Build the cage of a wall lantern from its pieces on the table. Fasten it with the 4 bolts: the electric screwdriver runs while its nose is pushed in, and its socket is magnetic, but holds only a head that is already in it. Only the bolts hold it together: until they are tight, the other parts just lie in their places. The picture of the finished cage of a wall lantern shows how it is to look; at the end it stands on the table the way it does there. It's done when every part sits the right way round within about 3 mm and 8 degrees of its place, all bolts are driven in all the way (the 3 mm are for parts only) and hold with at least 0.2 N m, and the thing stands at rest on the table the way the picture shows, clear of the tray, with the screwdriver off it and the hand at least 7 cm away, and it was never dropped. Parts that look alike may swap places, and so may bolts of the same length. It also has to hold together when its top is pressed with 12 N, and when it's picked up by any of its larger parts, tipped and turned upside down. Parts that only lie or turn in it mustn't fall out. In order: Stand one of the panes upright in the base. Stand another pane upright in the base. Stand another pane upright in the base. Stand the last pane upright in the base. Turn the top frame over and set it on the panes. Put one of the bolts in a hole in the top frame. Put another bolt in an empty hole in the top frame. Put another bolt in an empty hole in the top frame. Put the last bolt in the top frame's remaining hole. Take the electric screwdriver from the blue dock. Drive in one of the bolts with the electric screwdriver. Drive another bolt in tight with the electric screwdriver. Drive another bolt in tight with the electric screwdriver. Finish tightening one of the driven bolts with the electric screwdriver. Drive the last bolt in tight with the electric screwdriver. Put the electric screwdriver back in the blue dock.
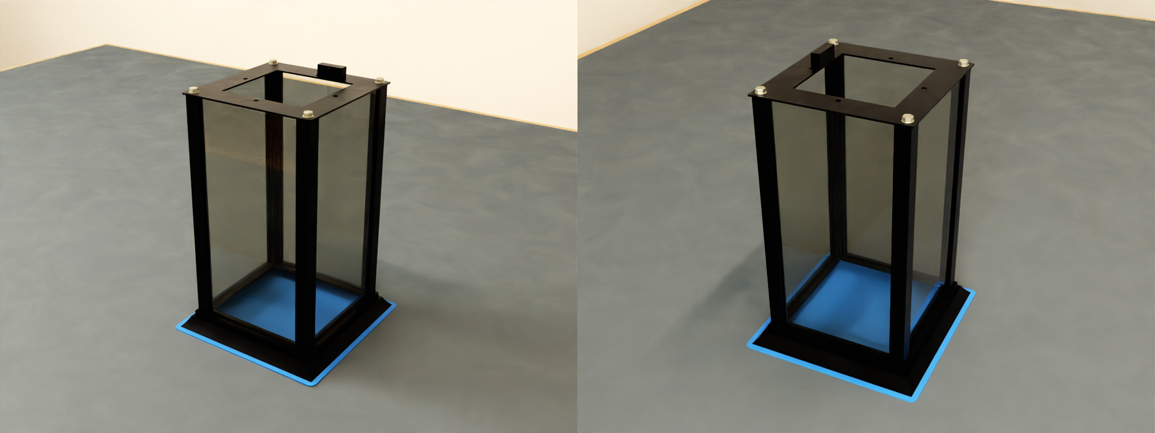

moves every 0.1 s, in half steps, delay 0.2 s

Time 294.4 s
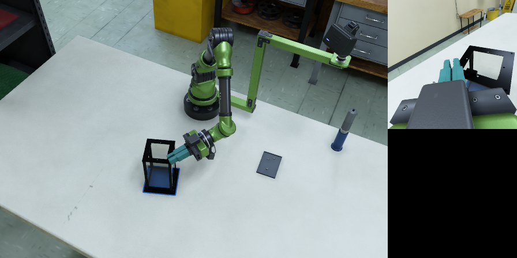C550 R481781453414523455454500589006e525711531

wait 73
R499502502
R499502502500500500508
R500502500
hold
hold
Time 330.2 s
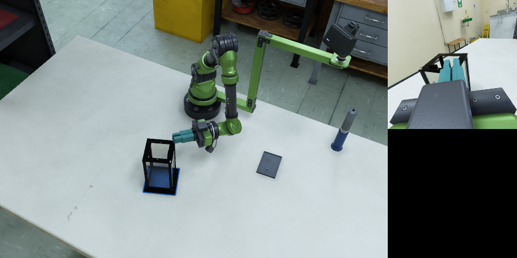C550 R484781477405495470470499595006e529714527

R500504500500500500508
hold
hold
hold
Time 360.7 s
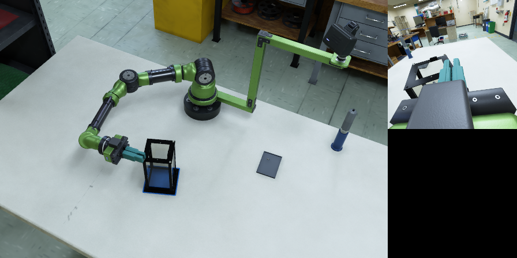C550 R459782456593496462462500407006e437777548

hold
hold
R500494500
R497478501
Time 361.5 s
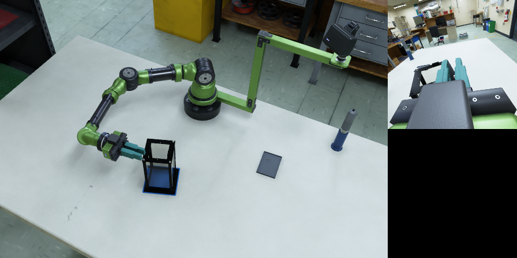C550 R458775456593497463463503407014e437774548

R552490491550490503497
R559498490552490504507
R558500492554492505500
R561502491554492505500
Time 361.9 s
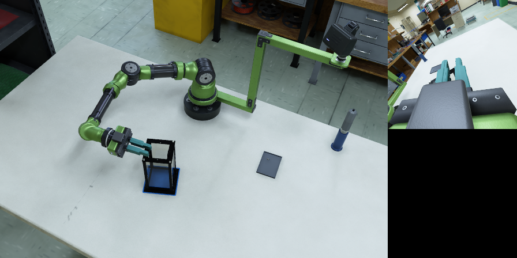C550 R466770455595509471469532410014e440763544

R561502491553494507500e524462470
R558500492553496511500
R556500495554498514500
R557500498554502514500
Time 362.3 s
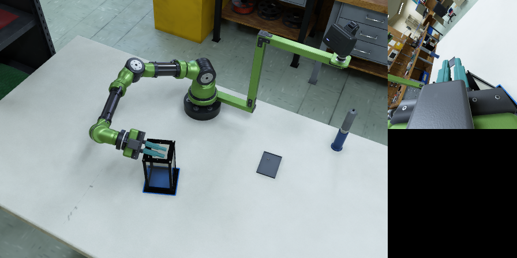C550 R480770453596524483471564429011e445754538

R558504501551504515500
R561508504550504517500
R563508508551506519500
R564508511550508521500
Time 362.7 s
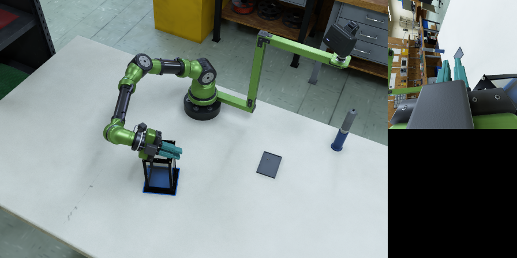C550 R493771452592539494462583460011e452743532

R561510513549510523500
R559514512548512525500
R559516512545514526500
R559516512544514527500
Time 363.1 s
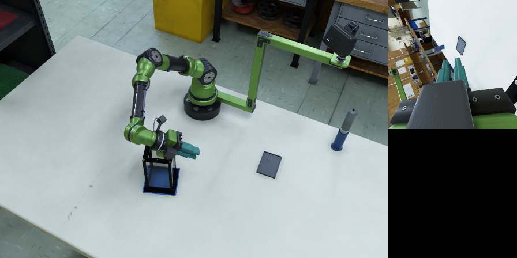C550 R507773455584553506447585496011e462733528

R559516512542516528500
R556516513540520532500
R554518517539522534500
R554520521536524534500
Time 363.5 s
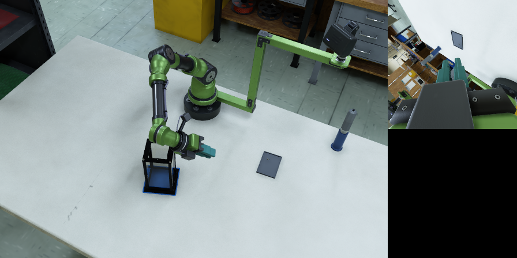C550 R520777457573566517432567529011e474726524

R555522524532524534500e548478498
R556524522529526535500
R558526523528528537500
R558530527526530538500
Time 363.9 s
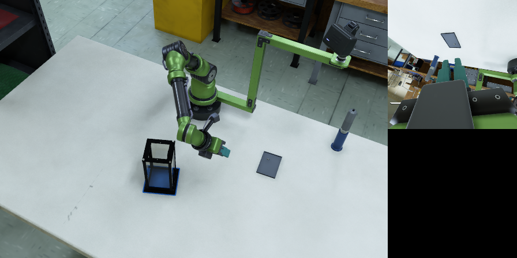C550 R532781462558578525426537557011e486720523

R558530527522532540500
R556530527517534540500
R553532527514534539500
R550534530511536539500
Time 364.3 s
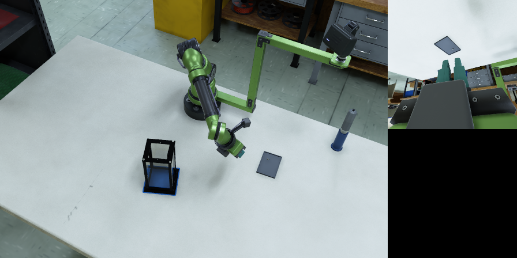C550 R545788467539587529436503577011e498717522

R549536532508538540500
R550538535505538539500
R546538537500538538500
R543540538496540538500
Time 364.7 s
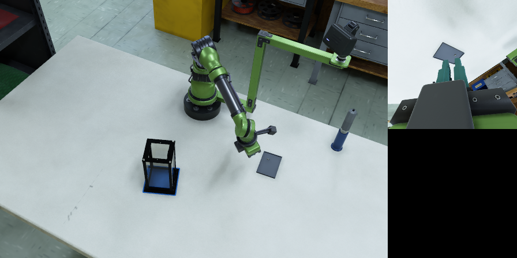C550 R557796474519594528462480591011e510715522

R543542538494540538500
R542546540491540536500
R541550539485542533500
R537550537482542531500
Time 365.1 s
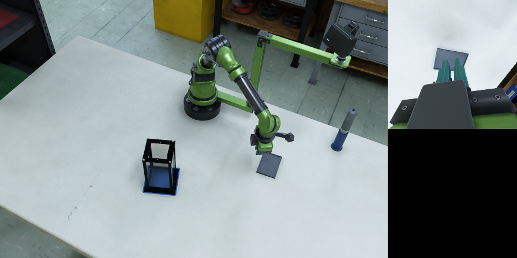C550 R566805482498597523497477597011e522715523

R534552535481540528500
R528556533481534524500e545522492
R520556526486526518500
R509552514493514510500e522524480
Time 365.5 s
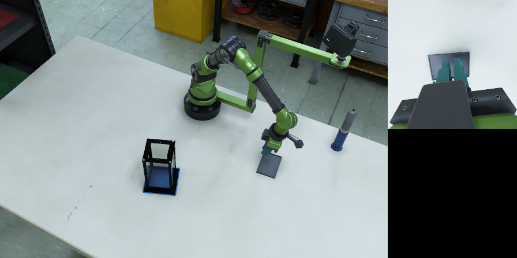C550 R574817490481597513530493595011e535717525

R503542504
R501530503
R501518503
hold
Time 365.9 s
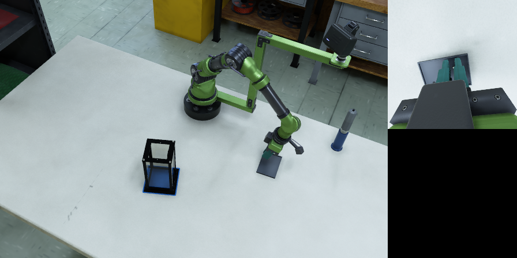C550 R576827493475596510539500592011e540722521

hold
hold
hold
hold
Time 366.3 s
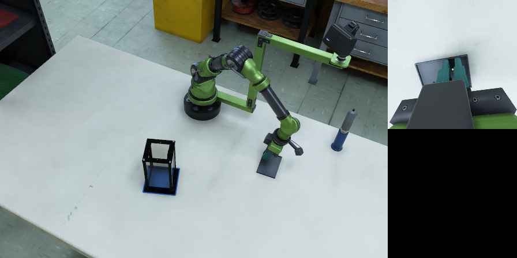C550 R576829493476596510539500592011e541723520

hold
hold
hold
hold
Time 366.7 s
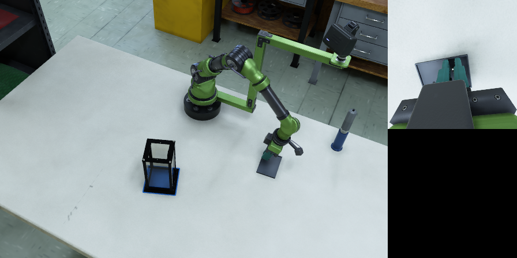C550 R576829493476596510539500592011e541723520

hold
hold
hold
hold
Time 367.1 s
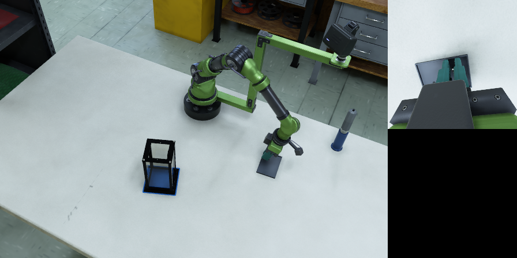C550 R576829493476596510539500592011e541723520

R501506498498498499500
R501510498498496499500
R501510498500496500500
R501506498
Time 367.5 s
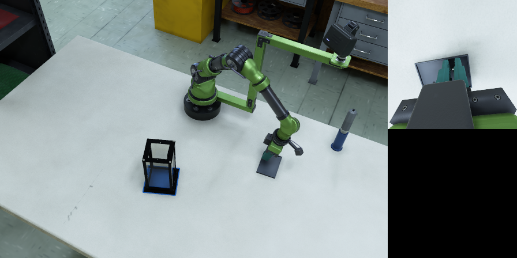C550 R576830493476597510538500593011e541723520

R500504500
R500504500500500500497
hold
R500502500500500500506
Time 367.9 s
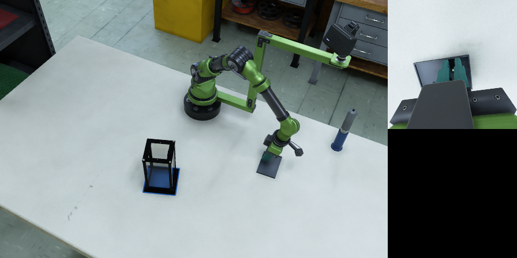C550 R576831493476597509536500593011e541724519

hold
R498502499500500500497
hold
hold
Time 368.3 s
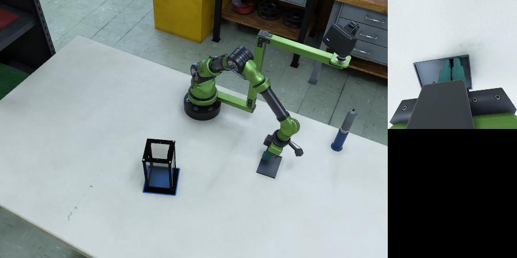C550 R577831493476597509536500593007e541724519

hold
hold
hold
hold
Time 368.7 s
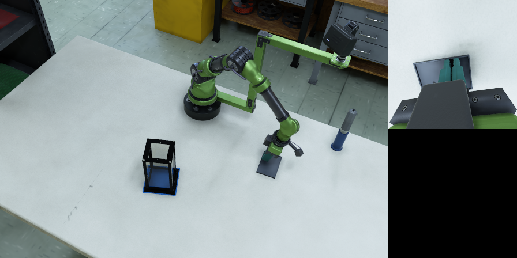C550 R576831493476597509536500593006e541724519

hold
hold
hold
hold
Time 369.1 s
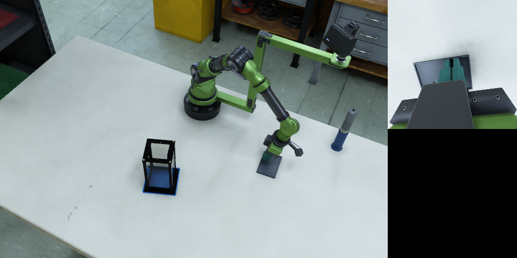C550 R576831493476597509536500593006e541724519

hold
hold
hold
hold
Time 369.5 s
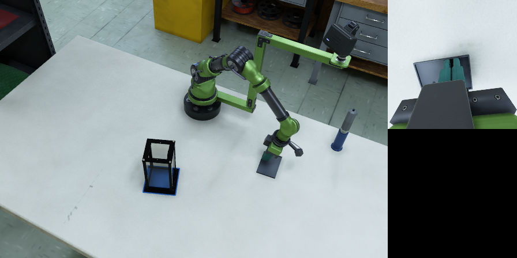C550 R576831493476597509536500593006e541724519

hold
hold
hold
hold
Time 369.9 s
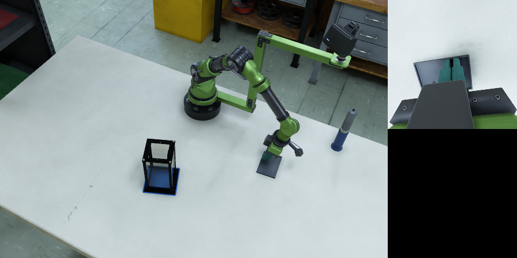C550 R576831493476597509536500593006e541724519

hold
hold
hold
hold
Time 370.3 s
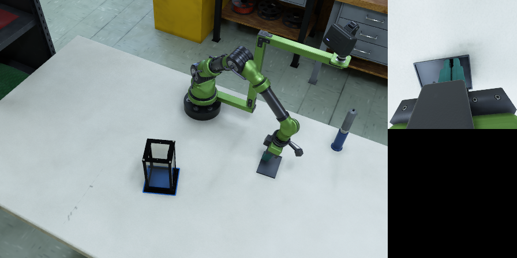C550 R576831493476597509536500593006e541724519

hold
hold
hold
hold
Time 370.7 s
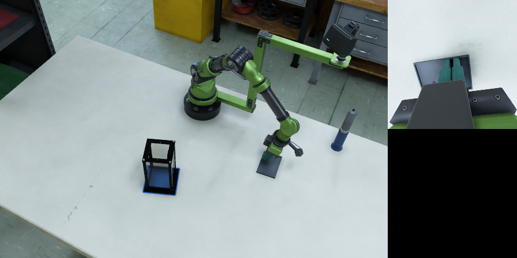C550 R576831493476597509536500593006e541724519

hold
hold
hold
hold
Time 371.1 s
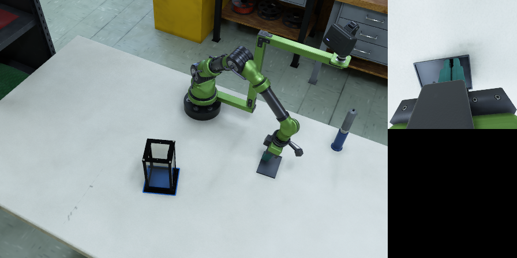C550 R576831493476597509536500593006e541724519

hold
hold
hold
hold
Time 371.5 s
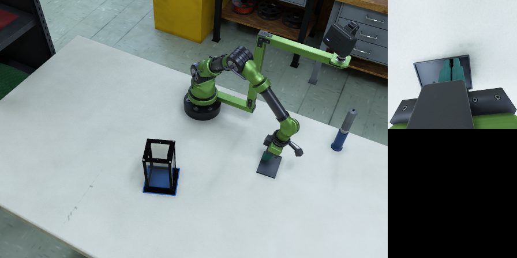C550 R576831493476597509536500593006e541724519

hold
hold
hold
hold
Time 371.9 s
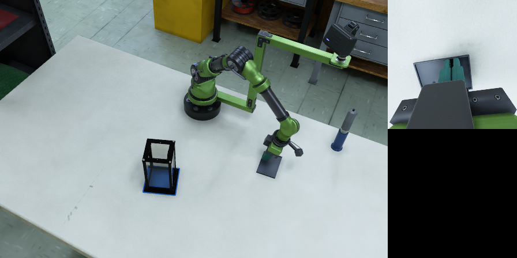C550 R576831493476597509536500593006e541724519

hold
hold
hold
hold
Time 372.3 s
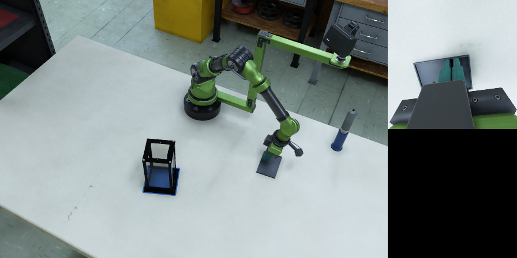C550 R576831493476597509536500593006e541724519

hold
R500494500
R498474499
R494452499501502498500
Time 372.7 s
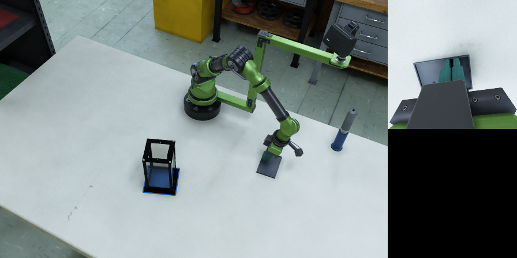C550 R576831493476597509536500593006e541724519

R480438499500512496500
R468432497502524492500
R454430497505536487500
R445430497506546485500
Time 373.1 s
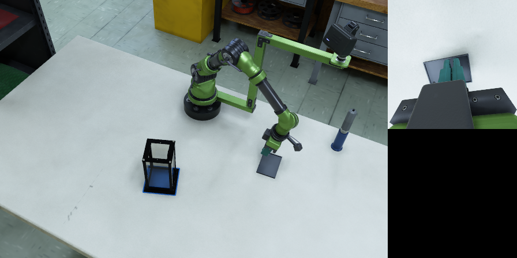C550 R573820493479597511542499591006e537719523

R442432499506550485500
R439436500506550483500
R439438500508550484500
R441442501508550484500
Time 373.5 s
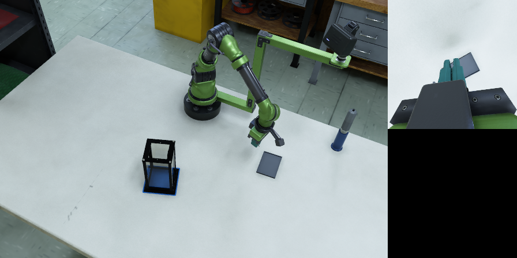C550 R561804492496598519570489571006e524709533

R443446502510550485500
R445448503511550483500
R447450502511550483500
R449452499513550484500
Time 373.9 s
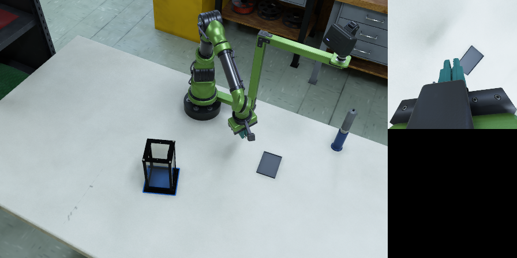C550 R548792493517596522589475538006e516704545

R451456499513548484500
R453460500514548482500
R456464502514548482500
R456466502514548482500
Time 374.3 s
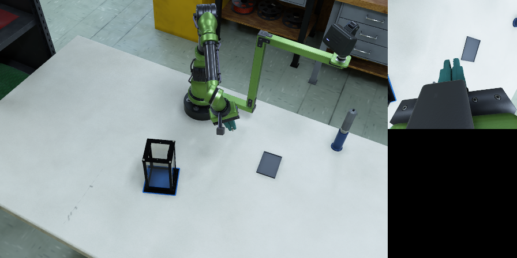C550 R538782493536591520593463505006e512702554

R456466498515548480500
R455466495515546479500
R455470495517546480500
R454474494518546478500
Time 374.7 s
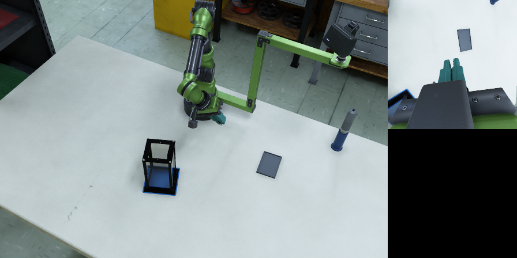C550 R527773493557581511578450463006e511702558

R454478492517544475500
R455482488517544475500
R454486485517544475500
R450488483518542473500
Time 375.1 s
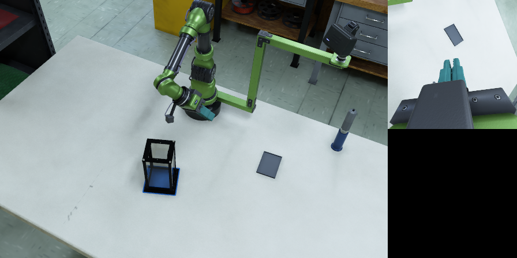C550 R517768492573569498550445433006e509702558

R447488482517540471500
R445488481517540471500
R443492480518540469500
R439498480516540468500
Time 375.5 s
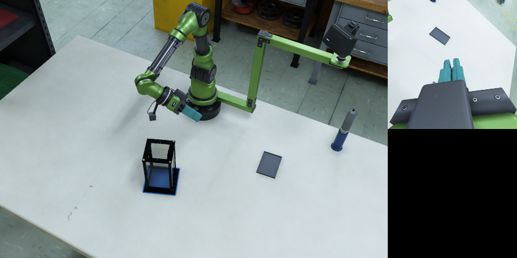C550 R505765488583553481513449415006e505703554

R433500477516538465500
R430500478517536464500
R428502479515534463500
R424506481513534462500
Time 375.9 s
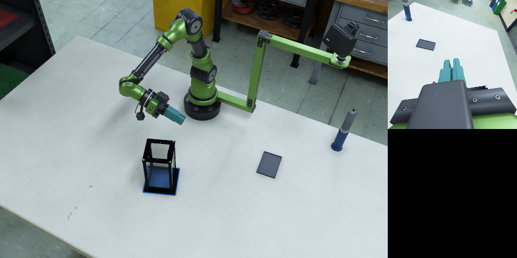C550 R491764483586535462475462411006e497705547

R419514483512532459500
R415522486512530459500
R418528494509528460500
R431534498506522467500
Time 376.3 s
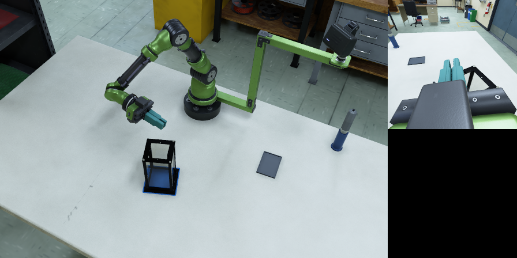C550 R474767479581514443445484418006e486711539

R460540500503512481500e453532491
R485542499502504492500
R496536498
R501526498
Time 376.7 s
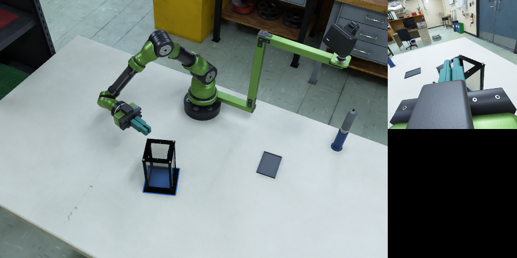C550 R461774479574500433433499426006e473720535

R500516500
R500510500
hold
hold
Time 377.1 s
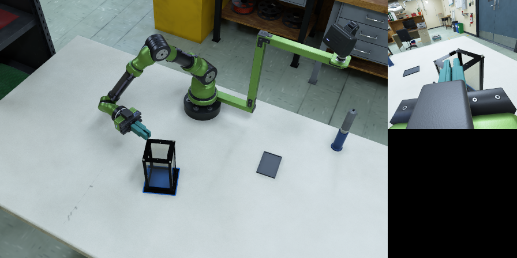C550 R461780479574500433433500426006e470723534

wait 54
R500502500
R499502502
R499502502
R502502501
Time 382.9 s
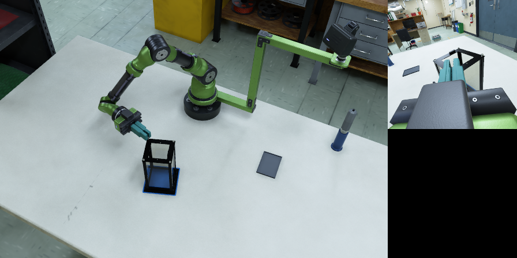C550 R461780479574500433433500426006e470723533

R502504501
hold
R500502500
R500502500
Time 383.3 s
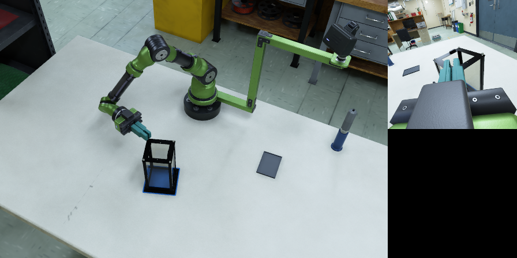C550 R461781479574500433433500426006e469723533

hold
hold
hold
hold
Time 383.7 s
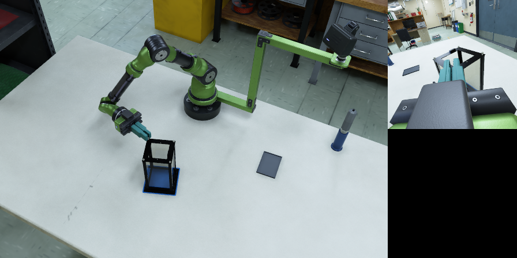C550 R461781479574500433433500426006e469723533

hold
hold
hold
hold
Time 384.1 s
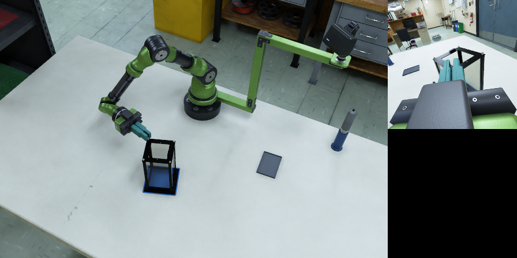C550 R461781479574500433433500426006e469723533

hold
hold
hold
hold
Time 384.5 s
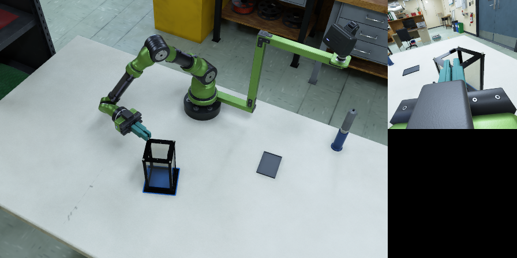C550 R461781479574500433433500426006e469723533

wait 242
R500502500
hold
R500502500
R500502500
R500502500500500500508
hold
